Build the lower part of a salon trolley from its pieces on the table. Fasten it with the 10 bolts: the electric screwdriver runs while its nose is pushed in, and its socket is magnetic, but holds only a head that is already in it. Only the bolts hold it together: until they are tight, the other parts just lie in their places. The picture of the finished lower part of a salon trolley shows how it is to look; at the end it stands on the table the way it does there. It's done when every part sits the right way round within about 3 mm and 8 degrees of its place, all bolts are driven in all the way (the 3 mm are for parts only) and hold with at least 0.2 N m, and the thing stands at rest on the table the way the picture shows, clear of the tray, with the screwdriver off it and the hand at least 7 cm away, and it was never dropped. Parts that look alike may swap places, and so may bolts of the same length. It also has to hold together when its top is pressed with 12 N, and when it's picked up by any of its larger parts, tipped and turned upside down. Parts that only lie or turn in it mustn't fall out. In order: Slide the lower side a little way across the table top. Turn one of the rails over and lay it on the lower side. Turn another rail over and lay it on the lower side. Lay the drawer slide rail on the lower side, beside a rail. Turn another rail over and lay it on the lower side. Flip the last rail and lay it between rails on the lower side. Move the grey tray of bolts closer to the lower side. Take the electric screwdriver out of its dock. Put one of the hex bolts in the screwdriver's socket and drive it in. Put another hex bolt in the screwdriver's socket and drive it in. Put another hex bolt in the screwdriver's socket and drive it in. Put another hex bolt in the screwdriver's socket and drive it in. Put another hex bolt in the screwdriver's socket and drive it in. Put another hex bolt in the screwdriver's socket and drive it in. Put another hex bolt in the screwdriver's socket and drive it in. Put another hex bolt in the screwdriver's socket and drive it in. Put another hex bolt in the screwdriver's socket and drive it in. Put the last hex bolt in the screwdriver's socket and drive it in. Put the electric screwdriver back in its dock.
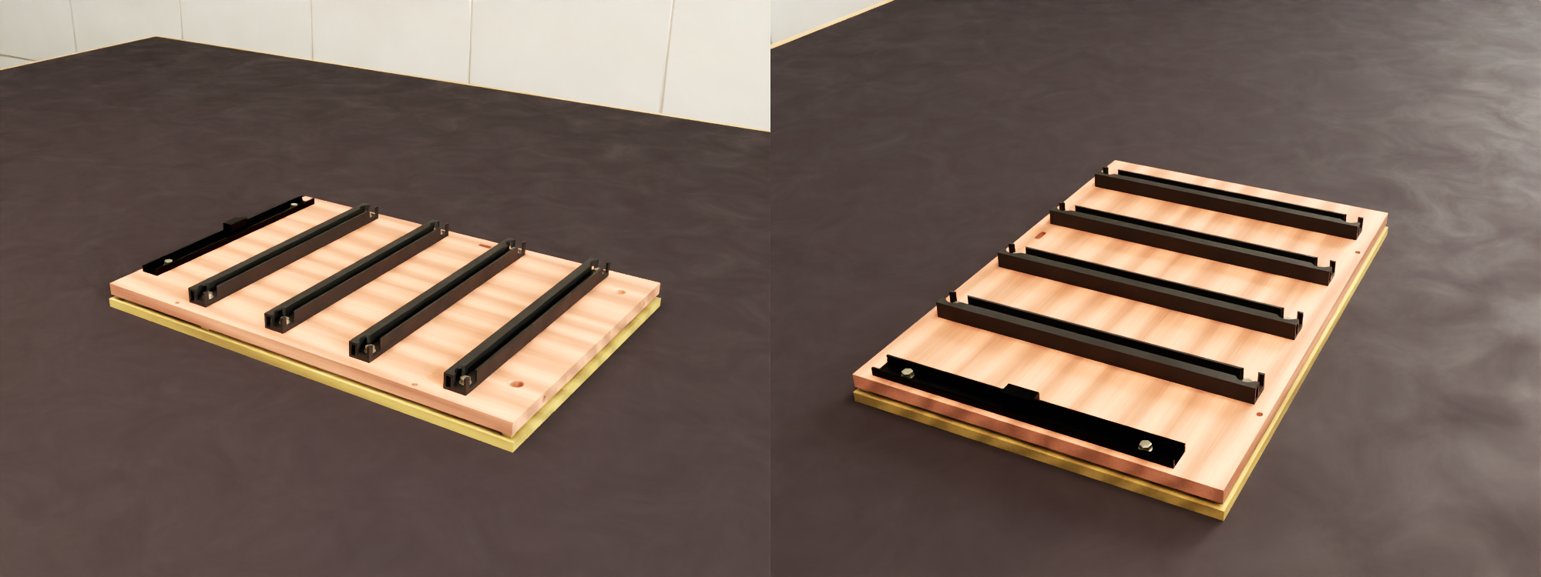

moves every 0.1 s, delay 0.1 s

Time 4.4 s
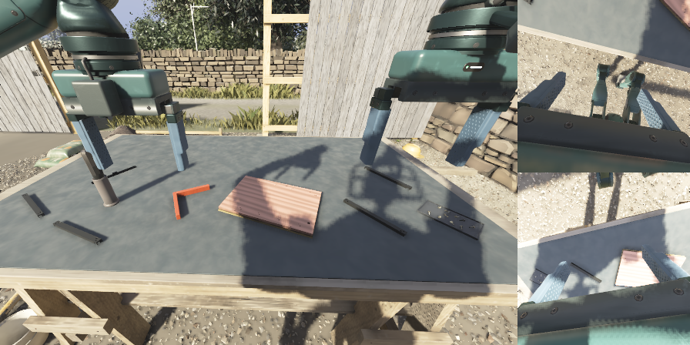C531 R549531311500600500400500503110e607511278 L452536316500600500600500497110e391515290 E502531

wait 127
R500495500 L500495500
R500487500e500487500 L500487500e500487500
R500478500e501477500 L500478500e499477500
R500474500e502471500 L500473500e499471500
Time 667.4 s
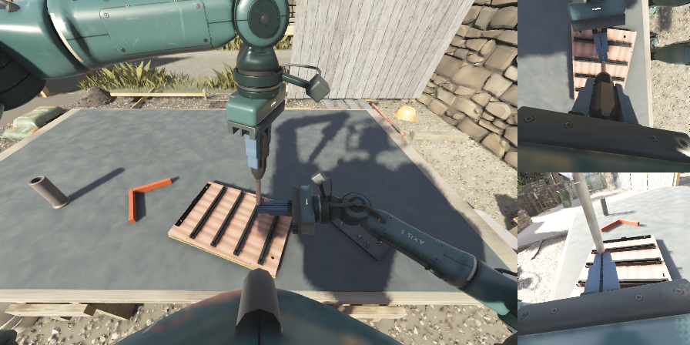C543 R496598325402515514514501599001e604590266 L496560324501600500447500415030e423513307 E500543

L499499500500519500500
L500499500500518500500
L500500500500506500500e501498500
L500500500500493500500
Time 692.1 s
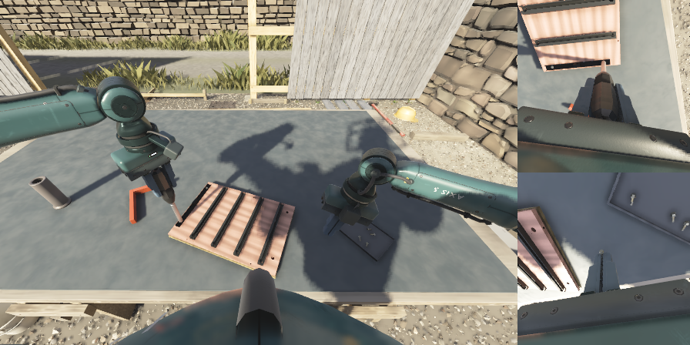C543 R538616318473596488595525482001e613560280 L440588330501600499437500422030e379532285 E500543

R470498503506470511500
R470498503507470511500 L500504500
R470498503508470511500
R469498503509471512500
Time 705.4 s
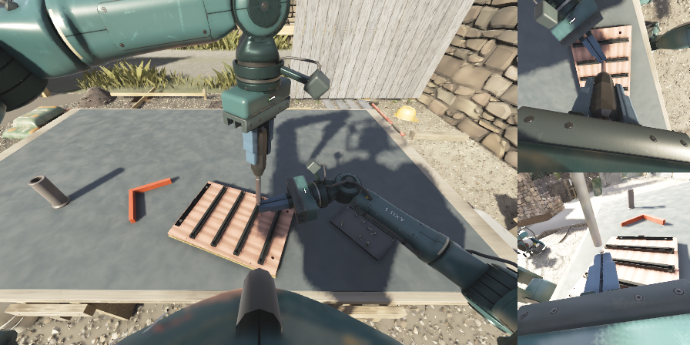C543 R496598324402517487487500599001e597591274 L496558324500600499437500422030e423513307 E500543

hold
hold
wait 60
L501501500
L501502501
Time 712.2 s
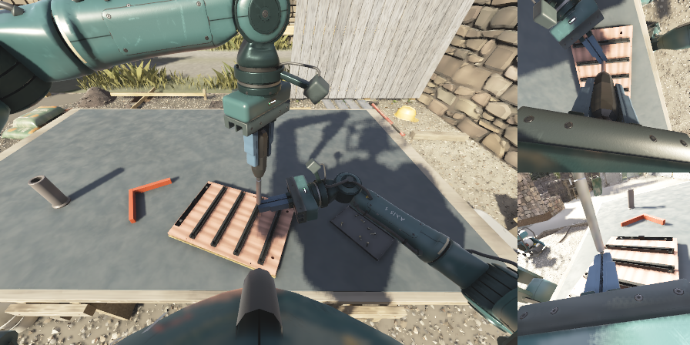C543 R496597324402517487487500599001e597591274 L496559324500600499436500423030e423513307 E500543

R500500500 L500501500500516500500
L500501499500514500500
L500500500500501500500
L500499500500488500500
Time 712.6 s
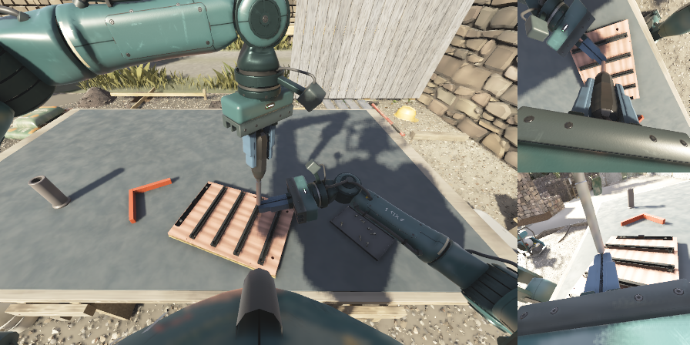C543 R496598324402517487487500599001e597591274 L496560324500600499422499437030e423514308 E500543

L500499500500481500500
L500500500500480500500e499494498
L500500500500481500500
L500500500500481500500
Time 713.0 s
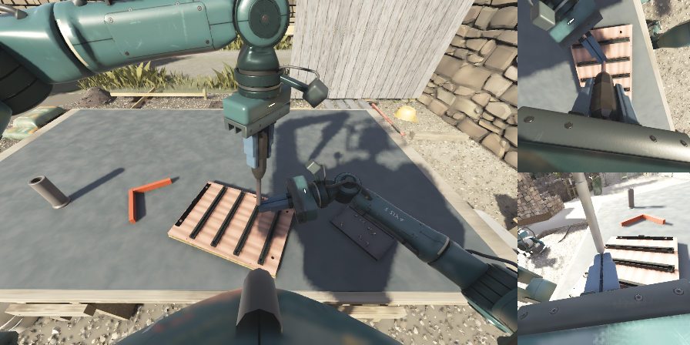C543 R496598324402517487487500599001e597591274 L496560324500600499438500422030e423513307 E500543

L500500500500481500500
L500500500500481500500
L500500500500481500500
L500500500500481500500e500494497
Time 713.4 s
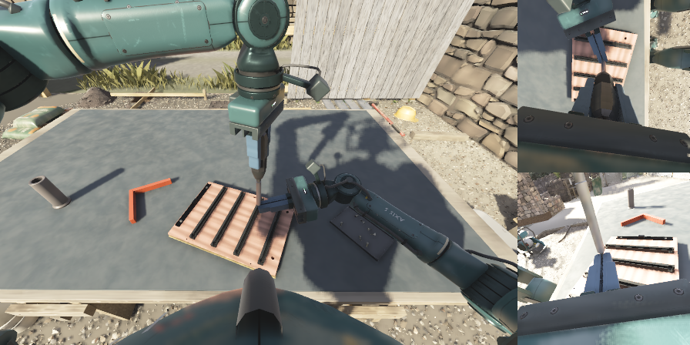C543 R496598324402517487487500599001e597591274 L496560325501600499461500408030e423512307 E500543

L500500500500481500500
L500500500500481500500
L500500500500481500500
L500499500500480500500
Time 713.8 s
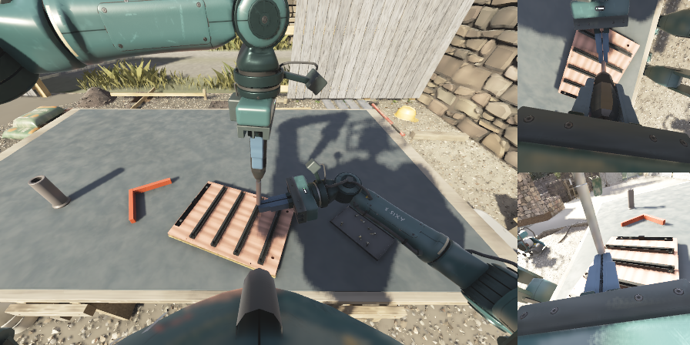C543 R496597324402517487487500599001e597591274 L496560325501600500488500401030e423510306 E500543

L500499500500480500500
L500499500500481500500
L500499500500481500500e501493497
L500499500500485500500
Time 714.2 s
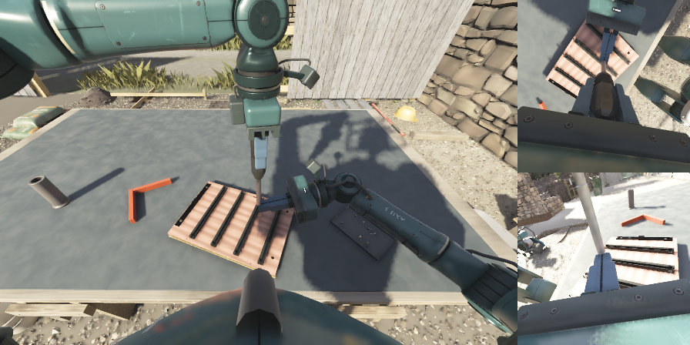C543 R496597325402517487487500599001e597591274 L496560325501600500517500401030e423509305 E500543

L500499500500497500500
L500500500500508500500
L500500500500508500500
L500500500500504500500
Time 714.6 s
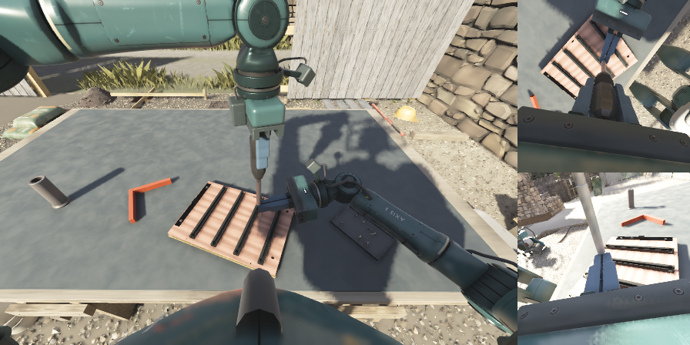C543 R496597325402517487487500599001e597591274 L496560325501600500524500403030e423508305 E500543

L500499500
hold
hold
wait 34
R500500500500500500514
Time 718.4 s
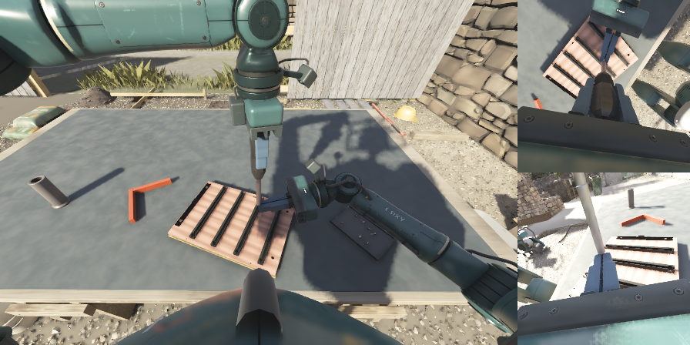C543 R496597325402517487487500599001e597591274 L496560325501600500520500402030e423508305 E500543

R500500500500500500508
hold
hold
hold
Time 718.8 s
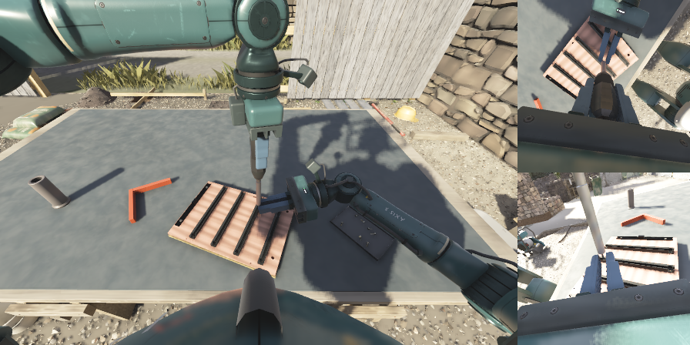C543 R496597325402517487487500599009e597591274 L496560325501600500520500402030e423508305 E500543

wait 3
R504500500
R509499501500500499500
R517500502502499496507 L500498500
R525502504504498491500 L499497500
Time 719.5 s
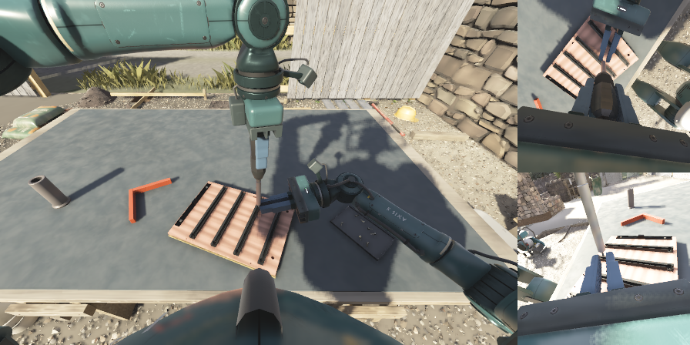C543 R498597325403518487486500599009e599590273 L496560325501600500520500402030e423508305 E500543

R532505505506497484500 L495497499
R537509505509495477500 L488500498
R541511506511494473500 L479505496
R543513506512493471500 L468511495e470504493
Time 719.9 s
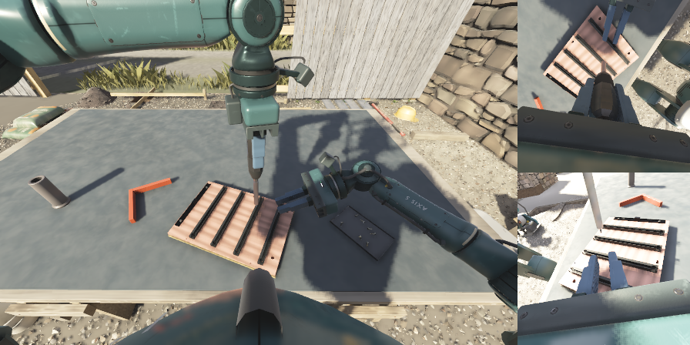C543 R510599326409539485482495598016e605582275 L494560324501600500520500402030e421508305 E500543

R543513507512493470500 L460514494
R544512508512494469500 L456515493
R545511508512494469500 L455516493
R546509508512493470500 L455516493e460512480
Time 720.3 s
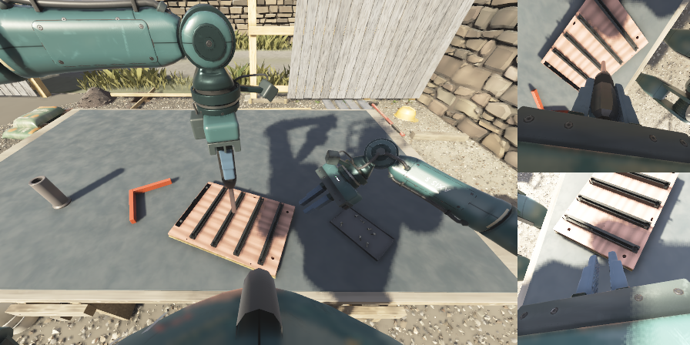C543 R530606330440579489467489594016e611568278 L476567322501600500520500402030e402513299 E500543

R546508508512493470500 L456516493
R546508509512493469500 L458517493
R545507510512494470500 L464519494
R546506509512494470500 L474520495
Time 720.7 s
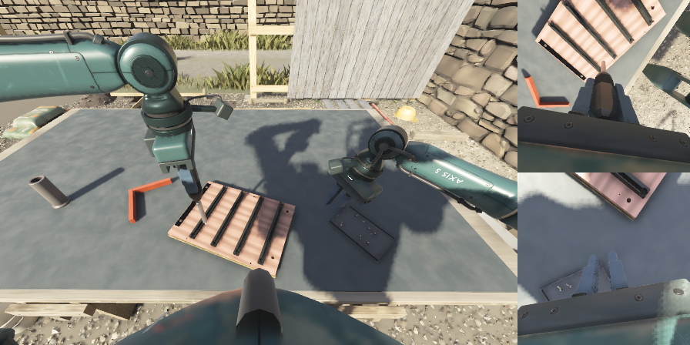C543 R549609333480598500453490588016e613562280 L459574319501600500520500402030e387519290 E500543

R545506509512494471500 L484519497
R541507508511494473500 L493515499
R534510507509495477500 L498511500e499502500
R524512505506496483500 L500506501
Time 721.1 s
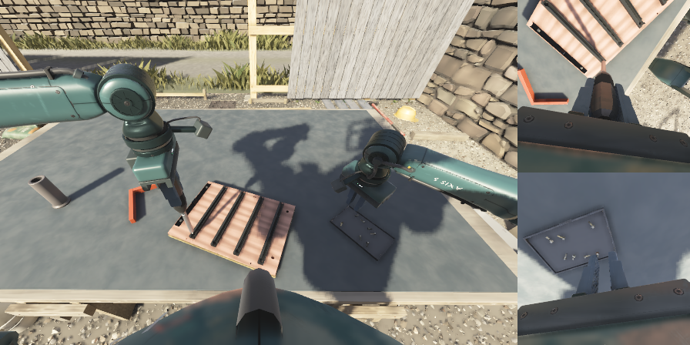C543 R567612337519597517443497582016e614560279 L453581318501600500520500402030e383523288 E500543

R514513503504497490500 L501502500
R506511501
R502507500501500499500 L500499500
R500503500
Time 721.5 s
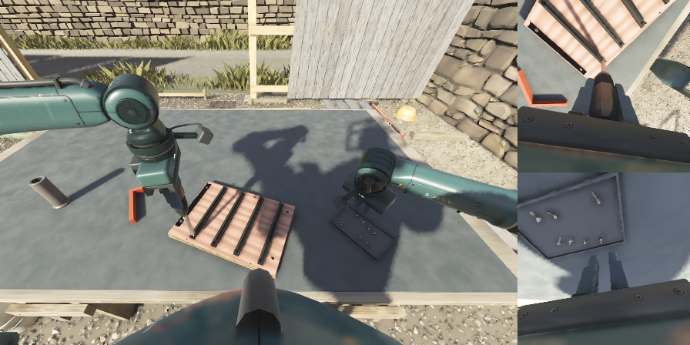C543 R572617338530593522440500580016e614561279 L453583318501600500520500402030e383523288 E500543

hold
hold
hold
hold
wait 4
